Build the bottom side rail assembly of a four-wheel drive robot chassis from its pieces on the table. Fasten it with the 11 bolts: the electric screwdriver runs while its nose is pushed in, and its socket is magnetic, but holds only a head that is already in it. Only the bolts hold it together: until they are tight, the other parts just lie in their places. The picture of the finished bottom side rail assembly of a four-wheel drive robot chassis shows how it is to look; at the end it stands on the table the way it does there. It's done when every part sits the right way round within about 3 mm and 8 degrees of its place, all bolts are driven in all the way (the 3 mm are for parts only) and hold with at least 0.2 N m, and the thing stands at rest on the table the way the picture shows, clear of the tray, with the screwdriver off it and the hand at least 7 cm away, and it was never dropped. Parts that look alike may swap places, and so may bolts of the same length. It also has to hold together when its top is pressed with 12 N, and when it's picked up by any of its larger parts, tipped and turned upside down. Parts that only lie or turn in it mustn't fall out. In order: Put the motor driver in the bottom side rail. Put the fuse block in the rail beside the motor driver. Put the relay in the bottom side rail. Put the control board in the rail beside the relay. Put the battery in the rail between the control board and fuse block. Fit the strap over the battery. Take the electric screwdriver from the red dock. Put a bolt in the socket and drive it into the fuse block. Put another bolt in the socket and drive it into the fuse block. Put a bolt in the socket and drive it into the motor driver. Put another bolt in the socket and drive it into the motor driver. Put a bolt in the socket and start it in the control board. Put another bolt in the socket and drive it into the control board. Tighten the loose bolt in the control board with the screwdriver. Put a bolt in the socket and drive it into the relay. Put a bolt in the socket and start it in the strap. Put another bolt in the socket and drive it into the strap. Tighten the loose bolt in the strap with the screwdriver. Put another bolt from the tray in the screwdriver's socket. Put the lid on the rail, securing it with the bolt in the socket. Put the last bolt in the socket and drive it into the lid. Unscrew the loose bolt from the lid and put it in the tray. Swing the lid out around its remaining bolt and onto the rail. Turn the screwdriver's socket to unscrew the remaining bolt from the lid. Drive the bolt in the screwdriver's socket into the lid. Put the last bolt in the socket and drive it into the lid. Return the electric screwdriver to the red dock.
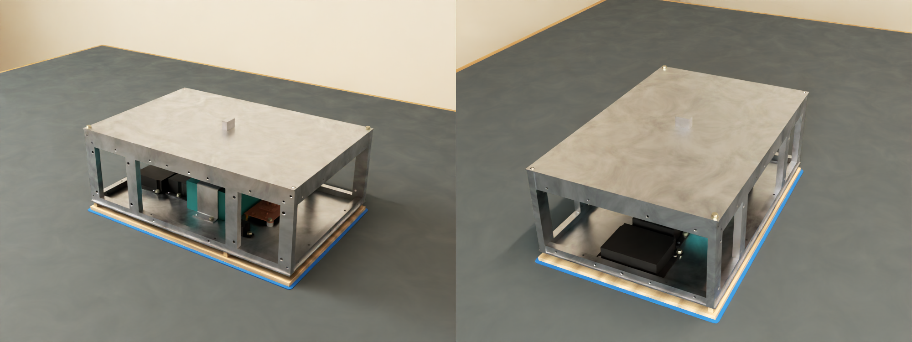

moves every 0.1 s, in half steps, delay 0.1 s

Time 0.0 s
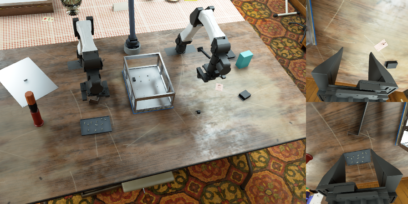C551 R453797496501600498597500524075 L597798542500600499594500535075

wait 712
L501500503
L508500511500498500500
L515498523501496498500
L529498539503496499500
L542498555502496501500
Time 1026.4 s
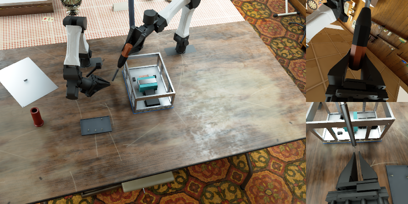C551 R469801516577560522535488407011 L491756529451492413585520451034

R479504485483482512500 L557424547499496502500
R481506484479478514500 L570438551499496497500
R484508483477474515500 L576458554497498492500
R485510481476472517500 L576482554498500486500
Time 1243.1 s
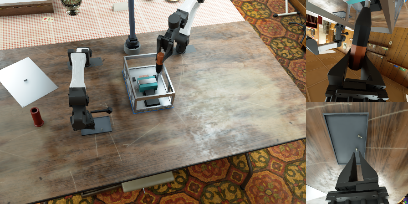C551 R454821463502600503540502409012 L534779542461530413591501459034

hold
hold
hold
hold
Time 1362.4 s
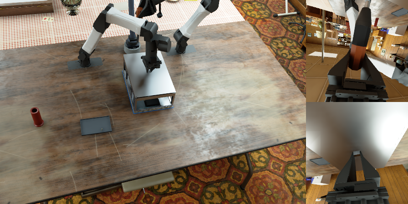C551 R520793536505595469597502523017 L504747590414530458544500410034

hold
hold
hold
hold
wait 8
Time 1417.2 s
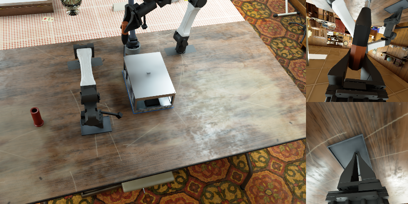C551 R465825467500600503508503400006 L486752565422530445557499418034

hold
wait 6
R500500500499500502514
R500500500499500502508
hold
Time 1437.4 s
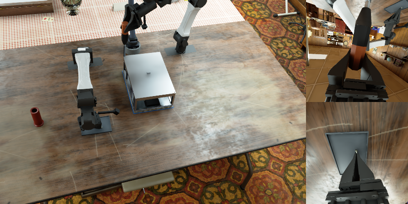C551 R462825465502600504538503407002 L486752565422530445557499418034

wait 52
R500500500 L491472495
R502496501 L489468495
R502490505501500498500 L490462493494498513500
R503484513504500493500 L491454491493498514500
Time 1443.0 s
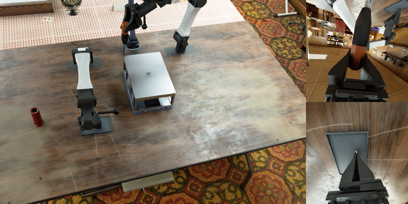C551 R462825465502600504538503407002 L486752565422530445557499418034

R506478523506500487500 L492448485492496516500
R511476537510500480500 L491442473489494521500
R512476551511500474500 L490446457487488525500
R515474564514498469500 L489456436486482531500
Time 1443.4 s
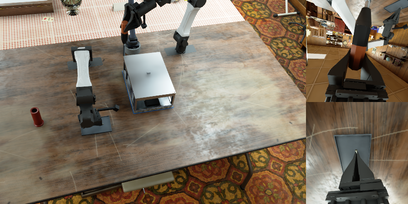C551 R464822469510599508538504408002 L486750563422529444559500419034

R519470570513498466500 L490466423485478535500
R519468574514500464500 L494472414484476537500
R516468575512500463500 L499472412481474538500
R515468577513500462500 L504470412480472539500
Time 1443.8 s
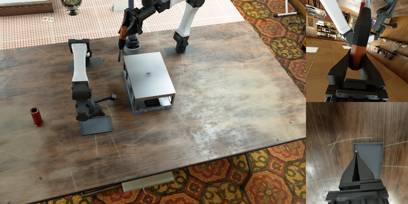C551 R466817482530594516540503408002 L485751551428517433568505427034

R518468576510500462500 L510468418479472541500
R515466577508502462500 L515464425479474541500
R513466576508502462500 L521464437480476539500
R510470579508504462500 L523464449481480538500
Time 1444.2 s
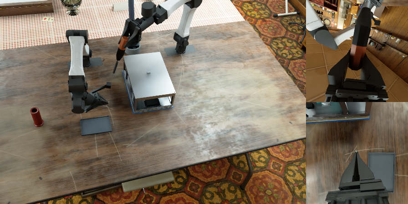C551 R469811496552583521540499408002 L486754536439502420579512440034

R509472576505504462500 L521468463482484531500
R506472568504506466500 L513468478483490525500
R503474555503506472500 L505468487485494521500
R502480541502504479500 L499466493
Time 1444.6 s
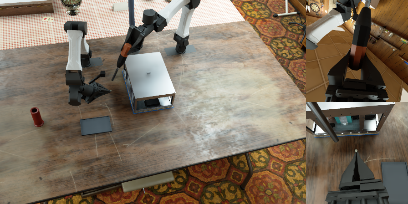C551 R470806510571567523537493407002 L490757528449492414584518449034

R500488527500502487500 L497464496
R500494513
hold
R500498500501500498500
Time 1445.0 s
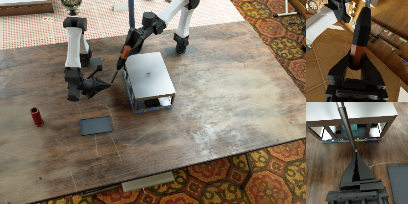C551 R470804516577560522534490407002 L489759527450491414584519449034

R500498500
hold
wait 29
R499498502
R498494504
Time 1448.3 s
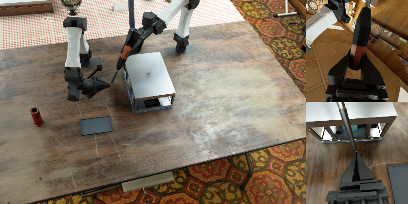C551 R470803516578559522534490407002 L489759527450491414584519449034

R499492506
R500492504
R504492502
R504492502
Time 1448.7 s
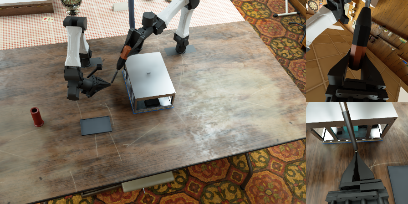C551 R470802517578559522534490407002 L489759527450491414584519449034

R504492502
R504492502
R504494502
hold
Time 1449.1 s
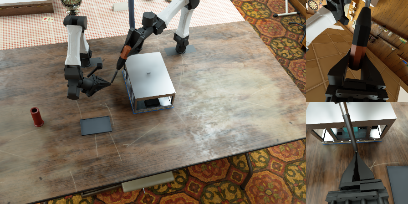C551 R470801517578559521534489406002 L489759527450490414584519449034

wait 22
R504494502 L499456502
R504492502502502496500 L500462500489500512500
R504486504503502495500 L500470500492502512500
R508478506507502490500 L498484504496502507500
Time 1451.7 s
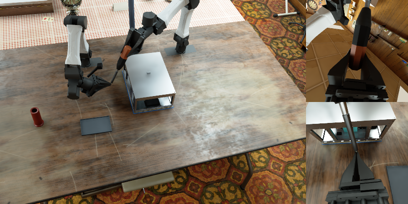C551 R470801517578559521533489406002 L489759527451490414584519450034

R513468506509504487500 L496498504501502503500
R517458506512506481500 L496516504505504498500
R519450507514508476500 L493526505508506497500
R521444508518508473500 L487526509510510498500
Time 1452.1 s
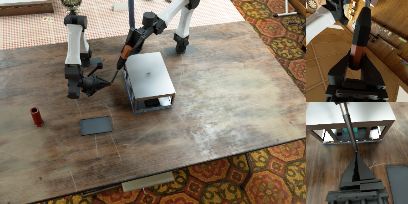C551 R471801517578559521533489406002 L490758527451490413584520450034

R521440508519508471500 L481522511509512500500
R521440508 L480516512508512502500
R519450507514508476500 L481508511504510504500
R513468505510504485500 L487492507500506509500
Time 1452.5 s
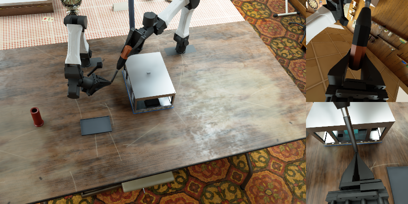C551 R471800517579558522533490406001 L490758527450490414584521449034

R507484504505502491500 L494476504495504511500
R503494504504500497500 L499468502490500511500
R499502502502500501500 L502462501487498512500
R497506501499500502500 L503454499
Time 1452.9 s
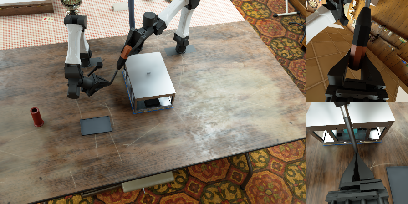C551 R471800517578559521533489406002 L490758527451489414584521450034

R497508501499500502500 L503450499487500513500
R498508499
hold
hold
hold
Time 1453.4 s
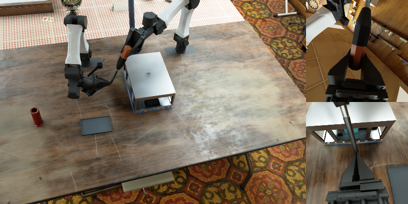C551 R471800517578559521533490406002 L490759527450490414584520449034

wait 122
R498504499498498504509
R498502499499500502500
hold
R502500501501500498500
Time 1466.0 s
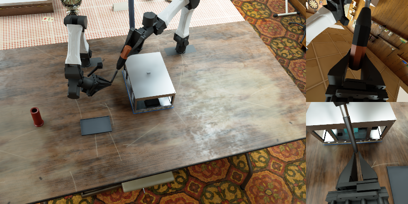C551 R471801517578559521534490406011 L490759527450490414584520449034

R500500500 L504448502
R493500496 L508446502485500517500
R488500496497498501500 L517444502
R482502495495494502500 L535440502484498519500
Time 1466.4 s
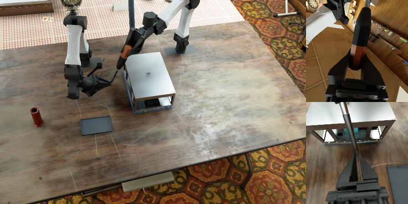C551 R470801517578559522534490406011 L490758527450489414584520449034

R479504496491490504500 L552434499484496519500
R482508495487484509500 L570430495487492516500
R486510497480478512500 L581428487490490511500
R486512497477474515500 L589430480498488504500
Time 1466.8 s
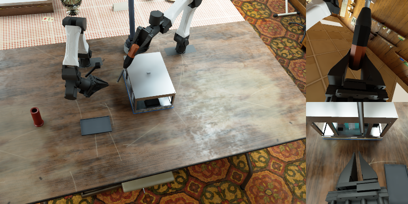C551 R467801516575562523539486409011 L498755526453487413585522451034

R487514498475470514500 L591436474504486496500
R490516497475468514500 L590438472507484490500
R491516495475468514500 L590438469508482488500
R490514493474468516500 L590434465511482488500
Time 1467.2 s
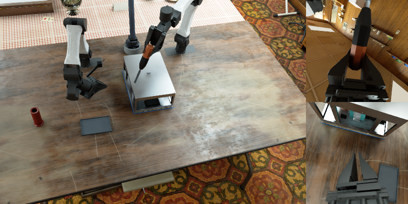C551 R465804515562574524559476423011 L518750522463503407592517464034

R490512493475468514500 L592434459509482487500
R491512491475468514500 L591440452506482487500
R492510489475468514500 L591450448504482488500
R490508488477466515500 L590458447501482489500
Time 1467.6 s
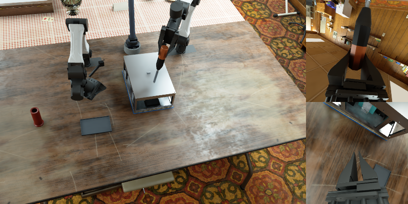C551 R463806514551583523574472439011 L534745516474519405596511475034

R489508486478466513500 L582464449496484489500
R489506486478466513500 L566472453492486489500
R489506486478466513500 L552478459488488492500
R488504485478466513500 L534482468487492495500
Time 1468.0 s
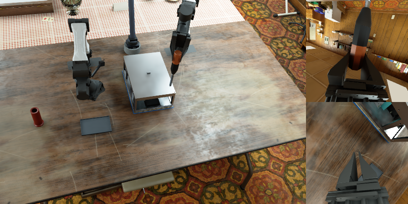C551 R462807511538590519587472460011 L550744509486528405599503486034

R487502482478464513500 L521482477
R484500478479464514500 L510478480
R483500476480464517500 L504476484
R481502475482466518500
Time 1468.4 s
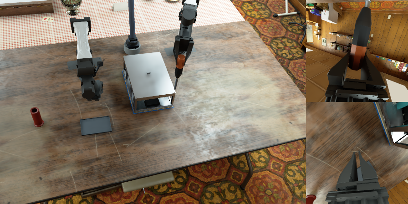C551 R459807508524596512597477488011 L554748506490530405599500489034

R479502471482466518500
R475502470484466519500
R475502470486466520500
R477502470488470519500
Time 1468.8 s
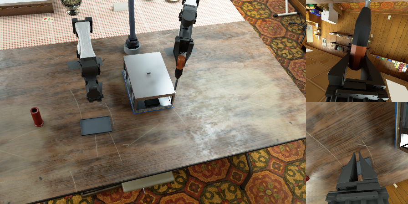C551 R456808503511599505599488509011 L555749506490530405599500489034

R481500475491474518500
R485500481495482515500
R491502487497488510500
R495502493
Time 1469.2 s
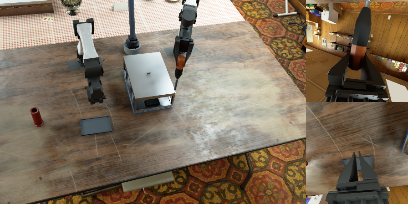C551 R453808498498600500596502527011 L555749506490530405599500489034

hold
hold
hold
hold
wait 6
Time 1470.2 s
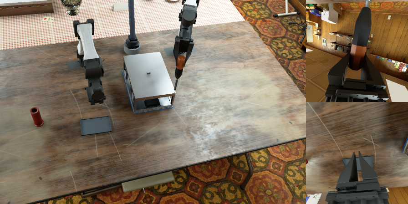C551 R452808498497600499596503528011 L555749506490530405599500489034

hold
hold
hold
hold
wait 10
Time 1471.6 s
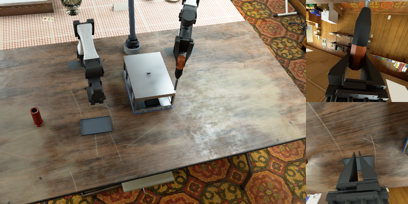C551 R452808498497600499596503528011 L555749506490530405599500489034

L500464487
hold
L501466485
L501466485
hold
